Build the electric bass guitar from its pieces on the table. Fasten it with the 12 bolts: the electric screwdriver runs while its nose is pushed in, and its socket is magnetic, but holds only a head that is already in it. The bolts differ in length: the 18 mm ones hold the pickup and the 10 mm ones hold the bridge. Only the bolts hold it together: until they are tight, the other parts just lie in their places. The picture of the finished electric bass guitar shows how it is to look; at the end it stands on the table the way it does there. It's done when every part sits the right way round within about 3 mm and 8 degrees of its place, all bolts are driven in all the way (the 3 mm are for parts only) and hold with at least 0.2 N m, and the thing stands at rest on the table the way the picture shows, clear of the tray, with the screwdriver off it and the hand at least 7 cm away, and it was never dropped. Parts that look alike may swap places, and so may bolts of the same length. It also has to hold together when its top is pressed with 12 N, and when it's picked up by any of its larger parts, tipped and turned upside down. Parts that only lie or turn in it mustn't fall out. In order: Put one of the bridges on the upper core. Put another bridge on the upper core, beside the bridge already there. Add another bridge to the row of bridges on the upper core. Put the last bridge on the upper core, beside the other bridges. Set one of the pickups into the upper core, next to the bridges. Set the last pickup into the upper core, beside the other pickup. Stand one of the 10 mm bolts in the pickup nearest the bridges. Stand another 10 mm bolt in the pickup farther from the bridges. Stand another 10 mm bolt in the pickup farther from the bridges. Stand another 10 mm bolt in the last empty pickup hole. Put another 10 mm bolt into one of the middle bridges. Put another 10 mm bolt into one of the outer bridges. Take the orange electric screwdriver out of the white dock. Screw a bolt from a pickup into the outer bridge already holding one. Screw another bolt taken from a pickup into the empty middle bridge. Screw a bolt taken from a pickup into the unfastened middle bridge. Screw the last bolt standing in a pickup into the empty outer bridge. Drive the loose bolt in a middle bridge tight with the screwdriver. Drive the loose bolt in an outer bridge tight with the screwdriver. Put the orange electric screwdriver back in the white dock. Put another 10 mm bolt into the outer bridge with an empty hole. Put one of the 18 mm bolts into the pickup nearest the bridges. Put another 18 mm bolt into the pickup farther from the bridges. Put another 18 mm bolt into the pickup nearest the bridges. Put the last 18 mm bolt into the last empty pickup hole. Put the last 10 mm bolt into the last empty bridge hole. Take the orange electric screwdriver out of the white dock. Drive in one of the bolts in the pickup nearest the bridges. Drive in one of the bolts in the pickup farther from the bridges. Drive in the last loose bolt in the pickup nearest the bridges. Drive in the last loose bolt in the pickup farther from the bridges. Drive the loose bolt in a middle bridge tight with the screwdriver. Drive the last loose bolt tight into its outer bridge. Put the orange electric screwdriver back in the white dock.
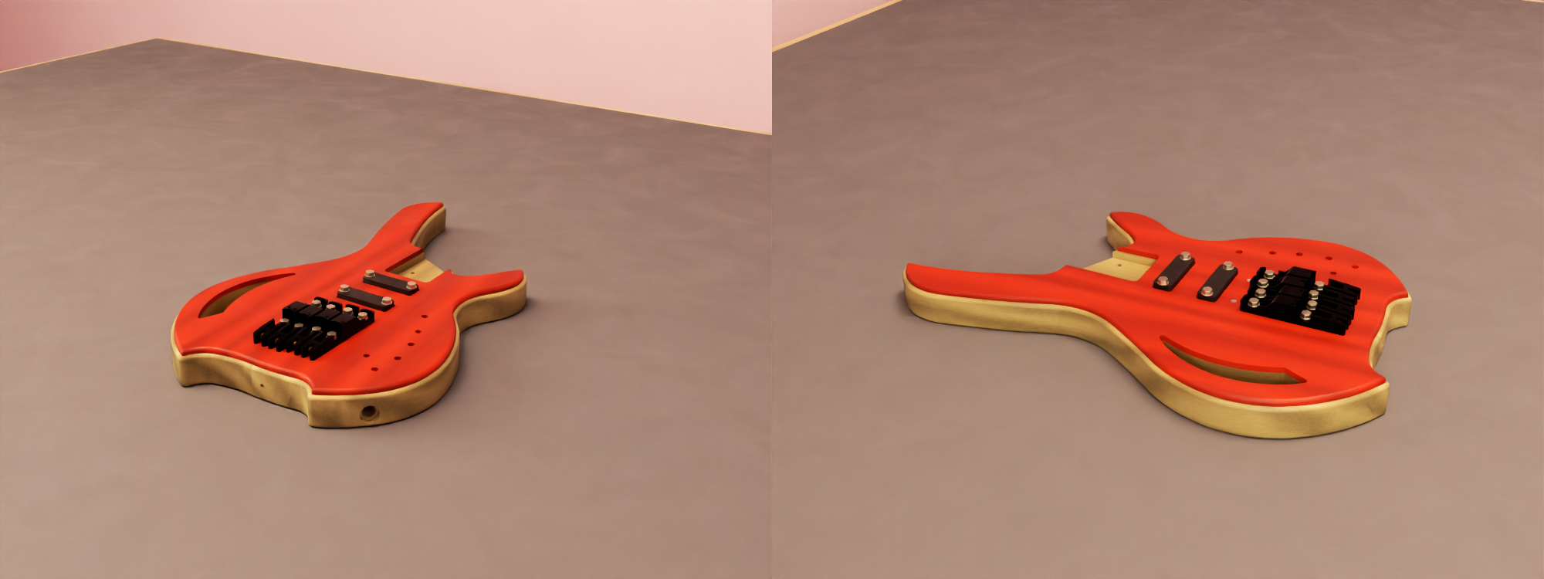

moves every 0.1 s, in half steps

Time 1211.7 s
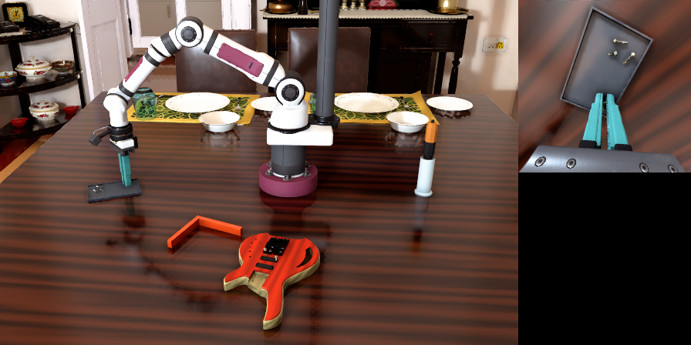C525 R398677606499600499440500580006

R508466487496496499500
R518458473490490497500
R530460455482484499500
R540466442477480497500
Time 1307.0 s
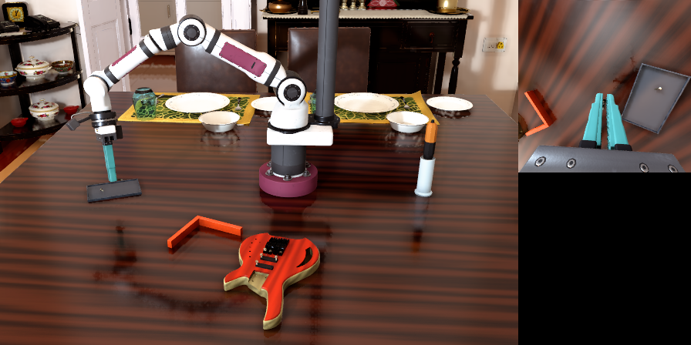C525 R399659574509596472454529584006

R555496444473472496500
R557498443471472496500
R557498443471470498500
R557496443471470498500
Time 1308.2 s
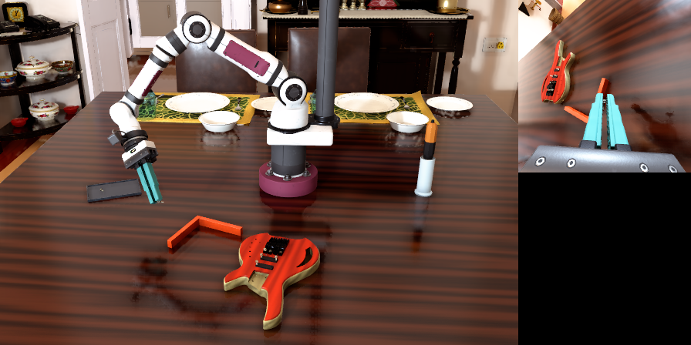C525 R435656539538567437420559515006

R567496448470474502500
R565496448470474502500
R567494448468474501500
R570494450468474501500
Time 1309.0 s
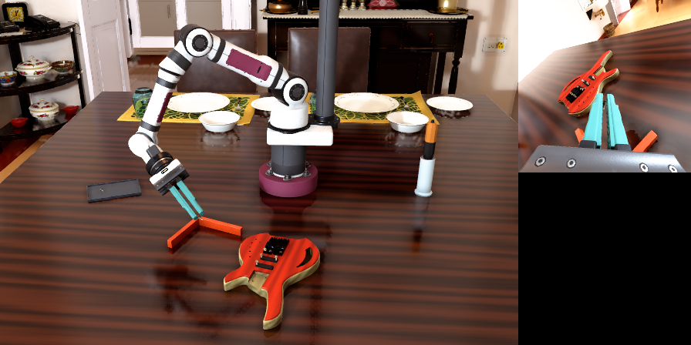C525 R461655519559543432422551464006

R568498450468474503500
R568498450468476505500
R568500452468476505500
R568502452468476505500
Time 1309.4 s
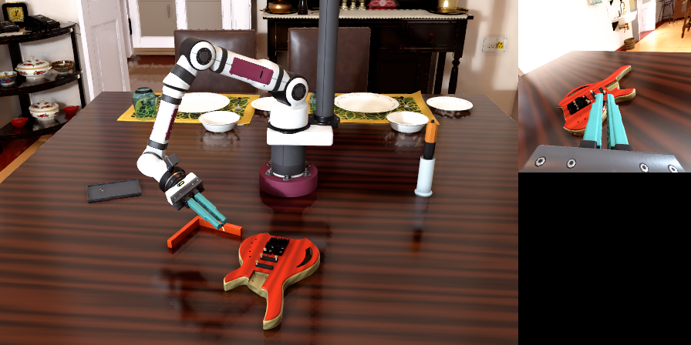C525 R477654507571529436430536438006

R568504454468476505500
R568506456468478505500
R567510460470480504500
R562514465473482506500
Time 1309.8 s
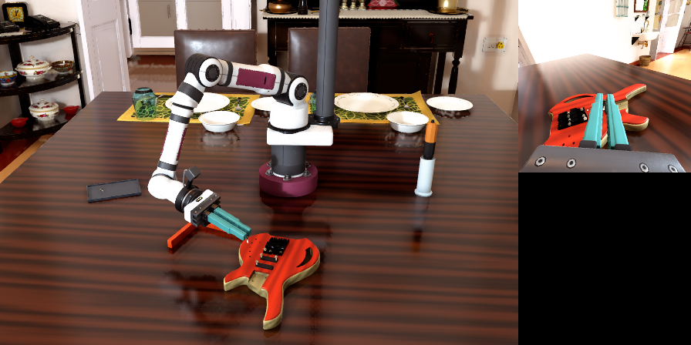C525 R491655498581518444441518421006

R554516470475484506500
R545518475478488503500
R538520481484490502500
R527520488490494501500
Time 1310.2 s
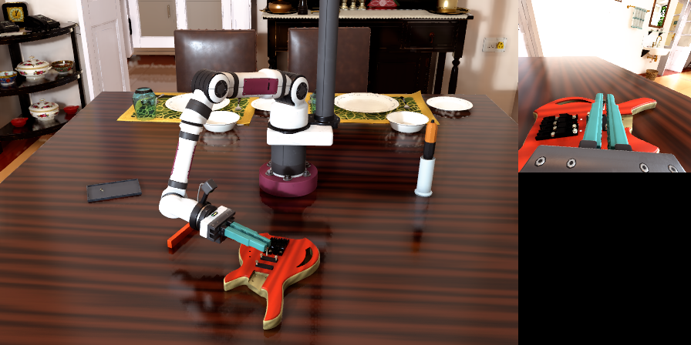C525 R501659492585513450449503414006

R515520494494498501500
R508514497496500501500
R504508497
hold
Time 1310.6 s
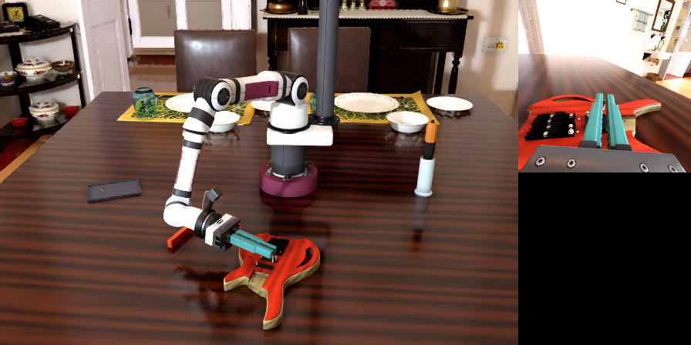C525 R503662491586511450450500413006

hold
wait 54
R498502500
R496506501502500498500
R496510501
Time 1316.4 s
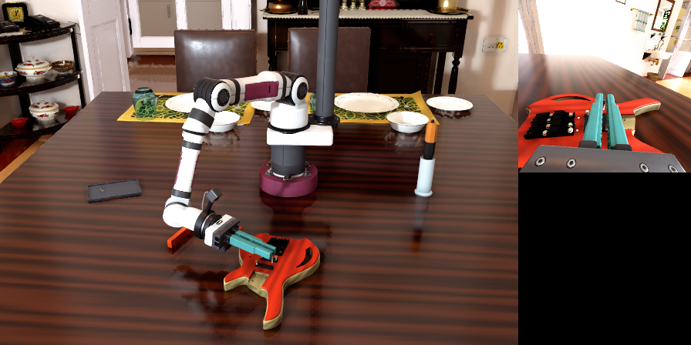C525 R503662491586511450450501413006

R498510500
R500510500
R500506500
R500504500
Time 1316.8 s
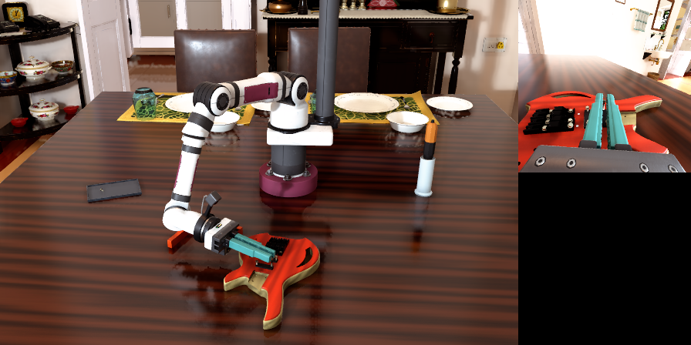C525 R503664491586511450450501413006

R500504500
R500504500
hold
hold
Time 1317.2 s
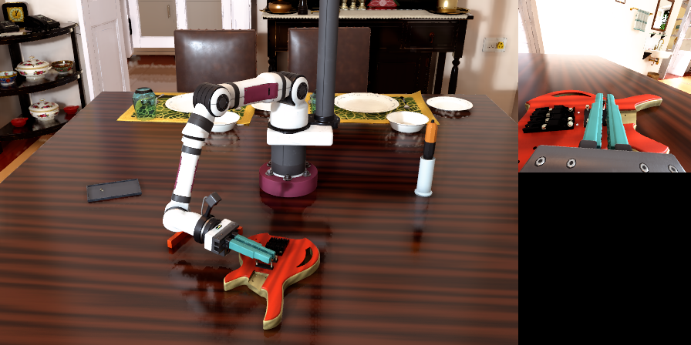C525 R503665491586511450450501413006

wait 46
R500502500
hold
R500504500
R500508500
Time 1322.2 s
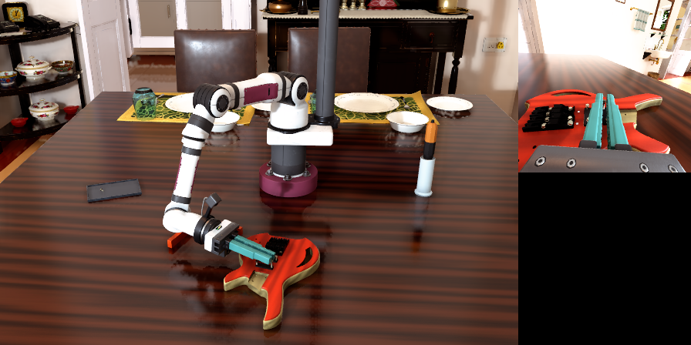C525 R503666491586511450450501413006

R500508500
R500506500
R500504500
R500504500
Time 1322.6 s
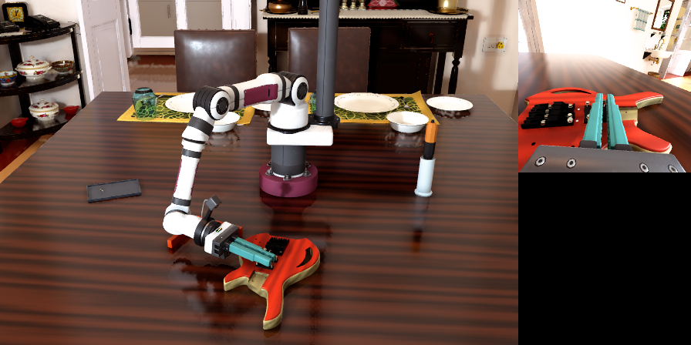C525 R503667491586511450450501413006

hold
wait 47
R500500500500500500504
hold
hold
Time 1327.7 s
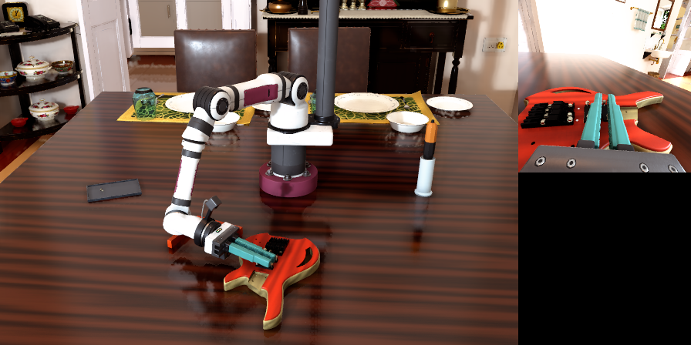C525 R503667491586511450450501413010

hold
hold
hold
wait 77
R500492500
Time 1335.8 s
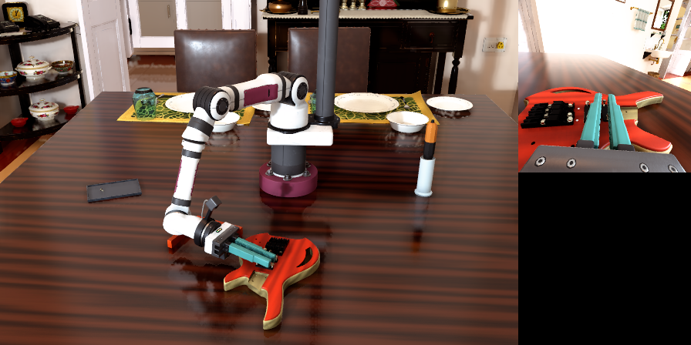C525 R503667491586511450450501413010

R500482502500498500500
R493476509497494505500
R486474518491490507505
R478478529486486512500
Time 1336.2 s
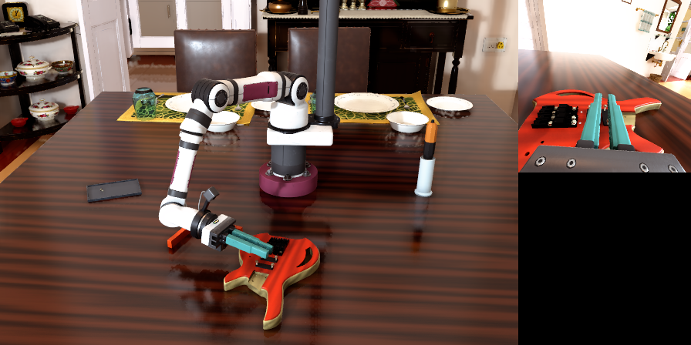C525 R501662494588513454454496411014

R469482539482480515500
R462486546478476519497
R459490550478474519500
R457492553479474521500
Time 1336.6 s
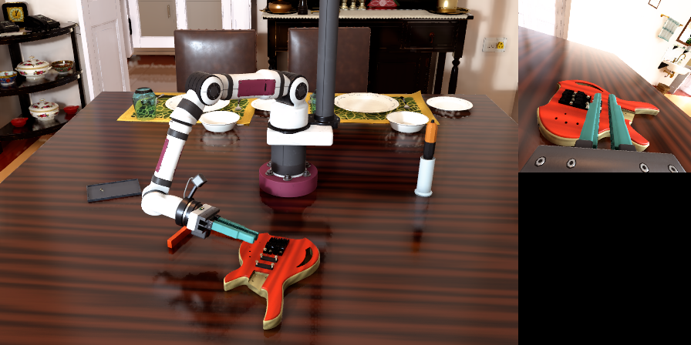C525 R493659504592519466471477407012

R457496553479474521500
R455498553479474521500
R455500553481472521500
R457500555481472521500
